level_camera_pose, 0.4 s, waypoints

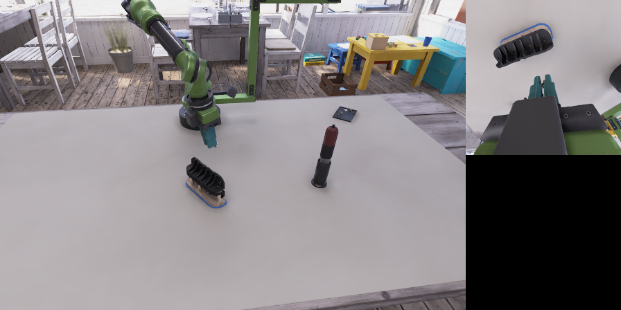R -60 462 689, 14 99 8, -55 1 83, 9. Camera 604, 1 60 80, 100 -1 0
R485616422514599508445501583009

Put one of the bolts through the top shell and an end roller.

R467617416517598505469500595000
